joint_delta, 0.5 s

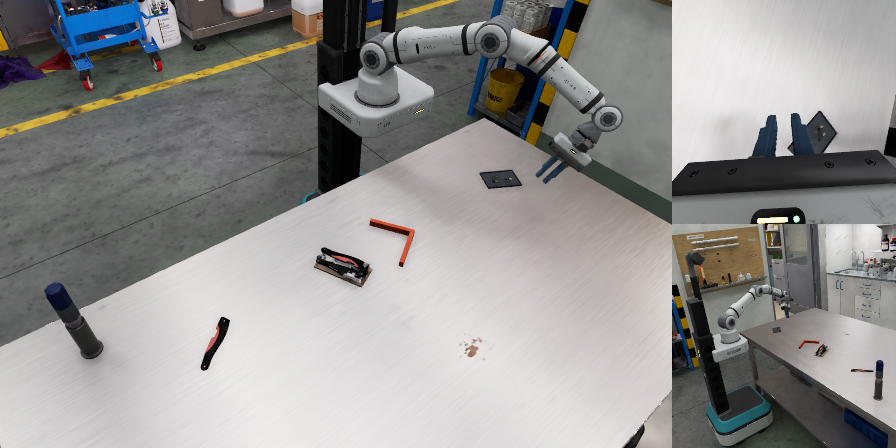R joints -18 62 54 -24 88 84, 696 110 106, -23 -50 -84, -82 -37 44, 17. Torso joints 455. Base. Camera 1213 -1046 979, -57 43 -70, 59 81 2

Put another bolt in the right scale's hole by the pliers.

R493522470542571186500 B500500500
